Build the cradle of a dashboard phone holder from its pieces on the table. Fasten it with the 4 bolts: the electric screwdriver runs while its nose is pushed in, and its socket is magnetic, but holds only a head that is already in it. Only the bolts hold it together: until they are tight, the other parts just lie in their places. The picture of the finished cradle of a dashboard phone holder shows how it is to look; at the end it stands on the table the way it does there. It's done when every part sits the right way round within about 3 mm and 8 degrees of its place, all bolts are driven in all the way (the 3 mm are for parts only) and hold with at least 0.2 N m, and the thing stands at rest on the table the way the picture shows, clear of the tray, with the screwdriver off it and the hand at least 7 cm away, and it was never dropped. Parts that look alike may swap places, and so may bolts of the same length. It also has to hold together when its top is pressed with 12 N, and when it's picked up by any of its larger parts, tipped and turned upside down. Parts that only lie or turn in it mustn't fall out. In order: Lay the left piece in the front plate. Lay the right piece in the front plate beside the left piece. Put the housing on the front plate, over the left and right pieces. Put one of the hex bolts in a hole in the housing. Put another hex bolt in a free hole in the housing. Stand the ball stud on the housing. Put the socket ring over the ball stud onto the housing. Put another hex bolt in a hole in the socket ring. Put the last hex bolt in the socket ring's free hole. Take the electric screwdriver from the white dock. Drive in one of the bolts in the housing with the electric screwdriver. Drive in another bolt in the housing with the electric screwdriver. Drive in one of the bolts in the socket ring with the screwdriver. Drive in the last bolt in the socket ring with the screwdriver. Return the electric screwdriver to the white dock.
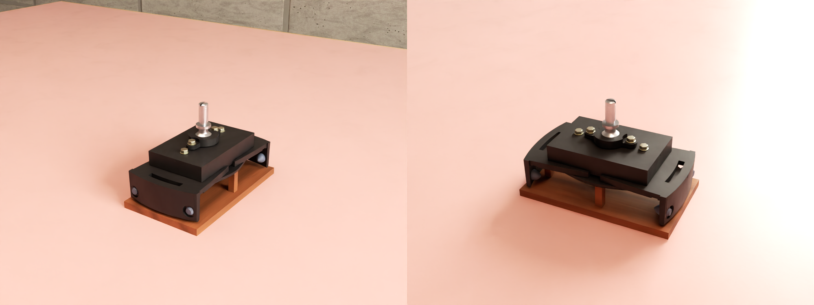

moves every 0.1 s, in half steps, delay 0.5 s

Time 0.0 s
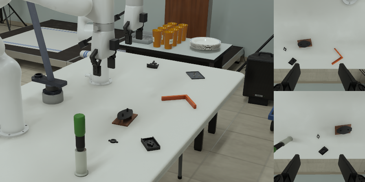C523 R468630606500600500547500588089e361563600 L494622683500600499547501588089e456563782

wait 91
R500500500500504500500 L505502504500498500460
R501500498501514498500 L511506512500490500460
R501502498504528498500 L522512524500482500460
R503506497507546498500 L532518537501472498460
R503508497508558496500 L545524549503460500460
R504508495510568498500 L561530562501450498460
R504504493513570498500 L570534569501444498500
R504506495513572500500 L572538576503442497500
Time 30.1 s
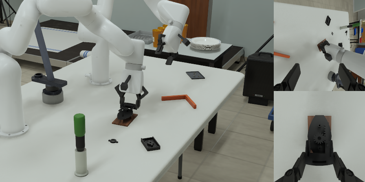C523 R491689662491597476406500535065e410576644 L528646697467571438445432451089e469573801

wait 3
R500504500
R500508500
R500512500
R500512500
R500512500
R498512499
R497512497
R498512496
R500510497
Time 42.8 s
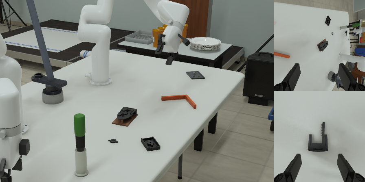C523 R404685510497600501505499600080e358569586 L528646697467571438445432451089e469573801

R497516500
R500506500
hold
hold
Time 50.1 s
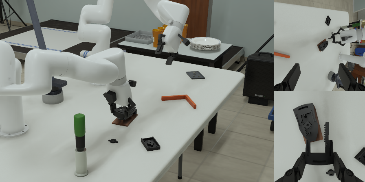C523 R481683629508597523585506447065e392607553 L528646697467571438445432451089e469573801

hold
hold
R500500500
hold
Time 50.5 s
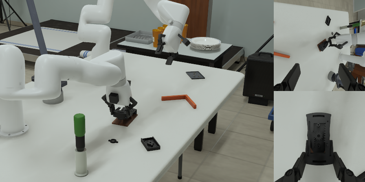C523 R481688637508597524594501465065e398610553 L528646697467571438445432451089e469573801

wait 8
R500502500500500500508
R498506499
R496510499
R497512500
R499512502
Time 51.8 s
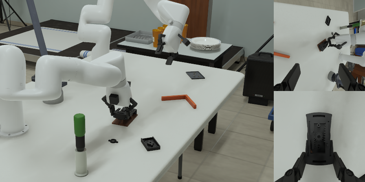C523 R481689637508597524594501465065e399610554 L528646697467571438445432451089e469573801

R500512503
R499512502
R502510501498500499500
R500506500497500500500
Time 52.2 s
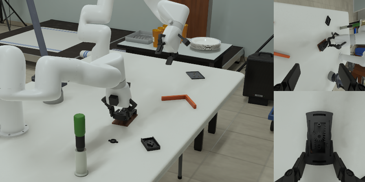C523 R481690637508597524594501465065e399610553 L528646697467571438445432451089e469573801

R500502500496500502500
R500500500496500502500
R501500498494500500500
R501500498496500502500
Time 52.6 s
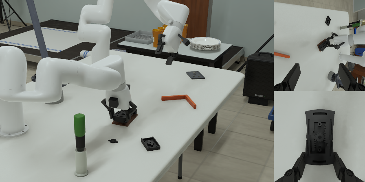C523 R481693637508597524594501465065e399611554 L528646697467571438445432451089e469573801

R500500500496500502500
R502500501496500502500
R502500504496500502500
R502500501496500502500
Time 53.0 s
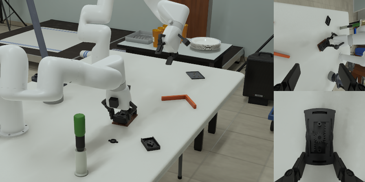C523 R481693637508597521594500465065e401610554 L528646697467571438445432451089e469573801

hold
R500500497497500500500
R498500496497500500500
R497500497496500502500
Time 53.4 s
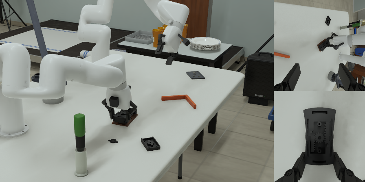C523 R481693638507598518594500465065e403608556 L528646697467571438445432451089e469573801

R497500500
R499498504496500502500
R502500504
R500500506496500502500
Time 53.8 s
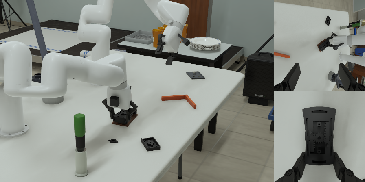C523 R481693637506599516594500465065e403608556 L528646697467571438445432451089e469573801

R498500499
R497498497497500500500
R498500496497500500500
R500500500496500502500
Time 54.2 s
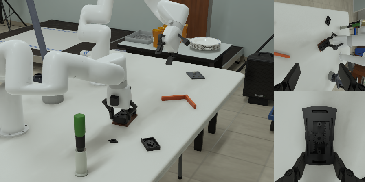C523 R481693638505599514594500465065e405606558 L528646697467571438445432451089e469573801

hold
R500500503
R500504503499500502500
R500506503
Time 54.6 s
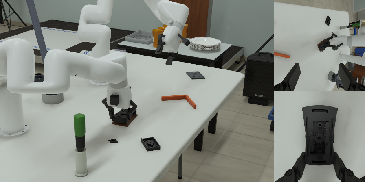C523 R480693637504599512594500465065e405606558 L528646697467571438445432451089e469573801

R500506500501498498500
R501504498504498498500
R501504498504500498500
R503504500504502498500
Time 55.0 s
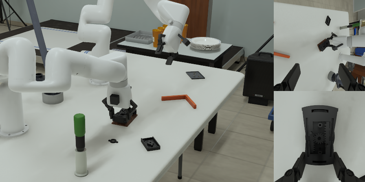C523 R481693638504599510593500464065e406605559 L528646697467571438445432451089e469573801

R501502498
hold
hold
hold
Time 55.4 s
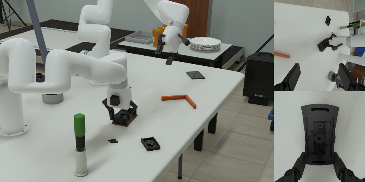C523 R481694638504599511594500465065e406606559 L528646697467571438445432451089e469573801

R500500500500500500514
R500500500500500500513
hold
hold
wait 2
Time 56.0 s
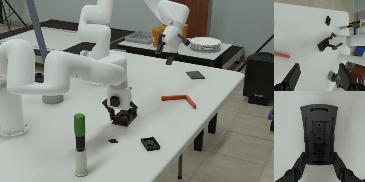C523 R481694638505599513594500465065e405607558 L528646697467571438445432451089e469573801

hold
hold
hold
hold
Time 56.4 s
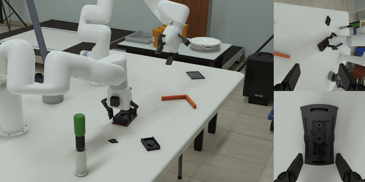C523 R481694638505599513594500465078e405607558 L528646697467571438445432451089e469573801

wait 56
R500494500
R500480500e497500497
R501462498500502500496
R505448494500512503500
R511446483499526504500
R523464470499548507506
R529486456499566510514
R533500452501572511500e502488507
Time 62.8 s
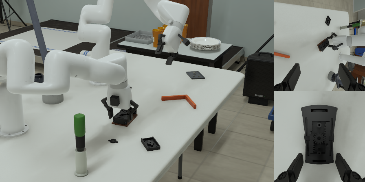C523 R481693638505599513594500465078e405606558 L528646697467571438445432451089e469573801

R534502453499572510500
R533504452498572509500
R531502453498572509492
R533502452499574507500
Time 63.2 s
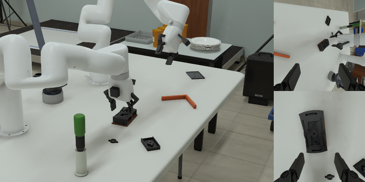C523 R483683635505599511585502448073e402602559 L528646697467571438445432451089e469573801

R533502452498574506500e509492511
R533502452498574506500
R533502452498574506500
R534500453498572506500
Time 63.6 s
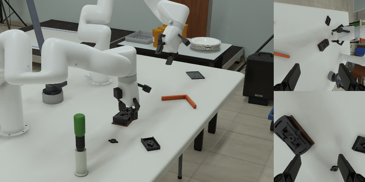C523 R491684624502600509542507409088e403598562 L528646697467571438445432451089e469573801

R533500455496572505500
R531502453496572505500
R531502453496572505500
R533502452497574503500
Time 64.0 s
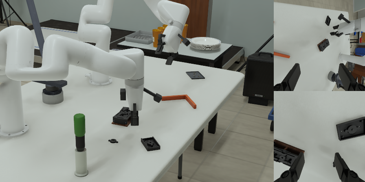C523 R497684615501600507496507400074e405596564 L528646697467571438445432451089e469573801

R530502455496570502500
R529500459496562502500
R524498471496550502500
R517500477497538500500
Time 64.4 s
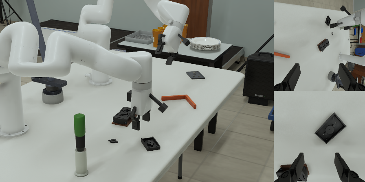C523 R505684605500600504441503419074e409594568 L528646697467571438445432451089e469573801

R510500485497522500500
R505500494500508500500
R500500500500502500500
R498502499
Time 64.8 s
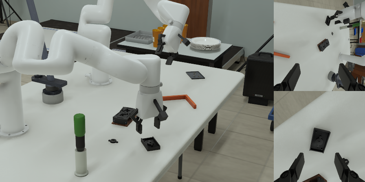C523 R510684597499600502413501451074e411594570 L528646697467571438445432451089e469573801

hold
hold
hold
hold
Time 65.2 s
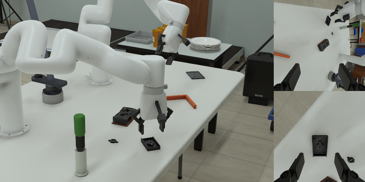C523 R513684594499600501405499468074e413594571 L528646697467571438445432451089e469573801

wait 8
R500506500500500500492
R497522500
R496540502498500499500
R495554503
R499552504
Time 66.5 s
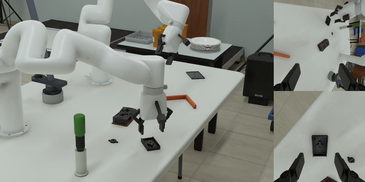C523 R513685594499600501405499468074e413594571 L528646697467571438445432451089e469573801

R499542502
R500524500
hold
hold
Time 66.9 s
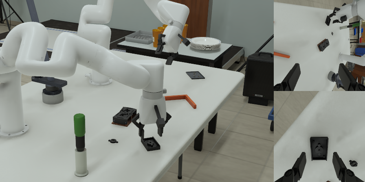C523 R512691594500600500405500468066e414596571 L528646697467571438445432451089e469573801

hold
R501500498500500500460
R501500498500500500460
R500500500500500500460
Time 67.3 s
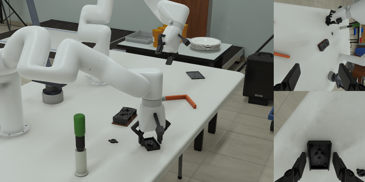C523 R512697594500600500405500468066e416599570 L528646697467571438445432451089e469573801

R500500500500500500460
R500500500500500500460
R500500500500500500490
R500500500500500500490
R500500500500500500490
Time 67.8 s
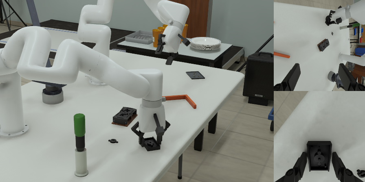C523 R512698594500600500405500468059e416599570 L528646697467571438445432451089e469573801

hold
hold
hold
hold
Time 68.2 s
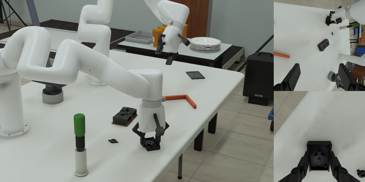C523 R512698594500600500405500468050e416599570 L528646697467571438445432451089e469573801

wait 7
R500498500
R500488500 L496500492496500502500
R500472500 L490498481490500505500
R500450503501500498500 L480498468481500510500
R498438506504502498500 L476498457476500513500
R495434522518506491500 L470498449470500517500
R488440542534512484500 L470496443467500517500
R484446557549518479500 L473498446467500517500
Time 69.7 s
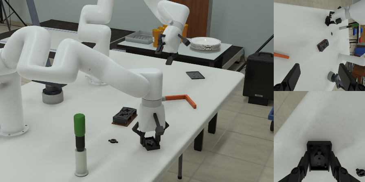C523 R512695594500600500405500468050e415598570 L527646695466569436446430454089e471574802

R482442568559522476500 L470498443466500519500
R482440571566522477500 L470498443466498519500
R482438574569520477500 L471498444466498519500
R484438572569518480500e431582436 L471496444467500517500
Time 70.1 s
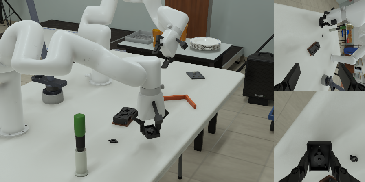C523 R511683598506599511404509473050e407593568 L522645686459551424454417469089e479581807

R482438574571518481500 L471494444467500517500
R482438574571516484500 L470494443471498515500
R481438575571512484500 L468498445477498512500
R479436574570510485500e468634470 L472500453486500507500
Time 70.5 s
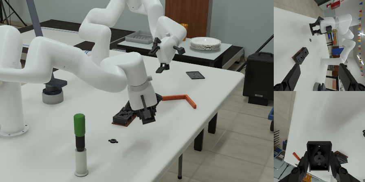C523 R507670612525584548405531496050e392599556 L516645674454526415466407490089e491594810

R479436569568508487500 L481500466495498503500
R480442561562506489500 L493498481497498500500
R484456550552504491500 L495500493
R489468538538502493500
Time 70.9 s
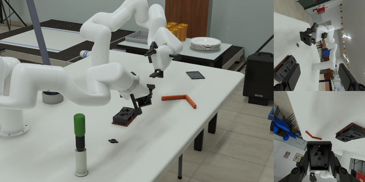C523 R503658627540549577410537523050e381618546 L509644662452504412476403509089e504611809

R495478525525500495500
R497486513514500499500
hold
hold
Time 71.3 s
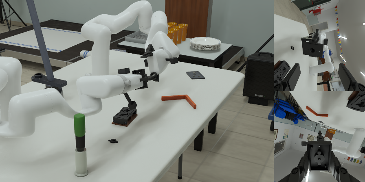C523 R500647637546515588414530540050e378638544 L507644657452500412477403512089e507615806

hold
hold
hold
hold
